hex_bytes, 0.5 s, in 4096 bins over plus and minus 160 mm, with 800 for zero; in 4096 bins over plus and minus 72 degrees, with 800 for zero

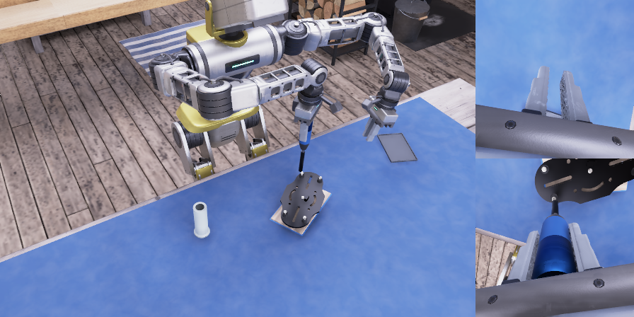R 202 871 1060, 1 100 0, -44 0 -90, 34. L 431 974 1173, -24 97 -7, -28 0 96, 15. Base. Camera 1854, 0 68 74, 100 0 0

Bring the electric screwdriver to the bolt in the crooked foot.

7AD7F679B800800800FF0800800800800800800DCA800800800
